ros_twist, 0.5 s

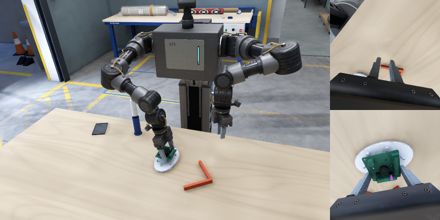R 513 13 55, 2 23 -97, -100 9 0, 81. L 431 250 153, 0 0 -100, 83 56 0, 24. Base. Camera 1369 365 865, -79 -32 -52, -33 94 -7

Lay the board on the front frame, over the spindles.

right_twist: {linear: {x: -0.001, y: 0.001, z: -0.006}, angular: {x: 0.00, y: -0.01, z: -0.01}}
right_gripper: {position: 0.071}
left_twist: {linear: {x: 0.000, y: 0.000, z: 0.000}, angular: {x: 0.00, y: 0.00, z: 0.00}}
left_gripper: {position: 0.024}
cmd_vel: {linear: {x: 0.000, y: 0.000}, angular: {z: 0.000}}
